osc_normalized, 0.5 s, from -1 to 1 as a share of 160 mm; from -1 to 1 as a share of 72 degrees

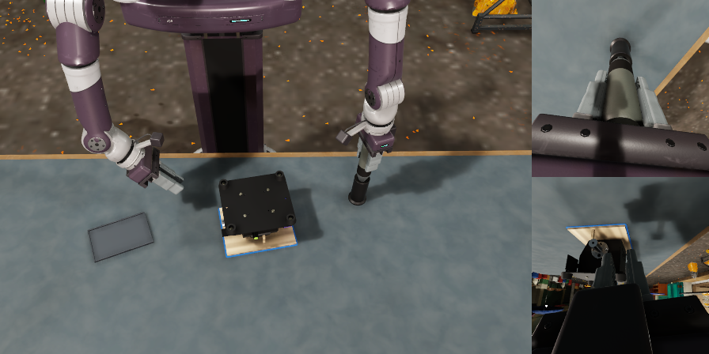R 437 -94 117, 7 65 -76, -98 -11 -19, 18. L 410 368 167, -1 1 -100, -95 -30 1, 35. Base. Camera 1145 117 1101, -59 1 -81, 2 100 -1

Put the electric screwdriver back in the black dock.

[0.000, 0.000, 0.000, 0.000, 0.000, 0.000, 0.62, -0.002, -0.001, -0.044, 0.000, 0.002, 0.000, -0.28, 0.000, 0.000, 0.000]
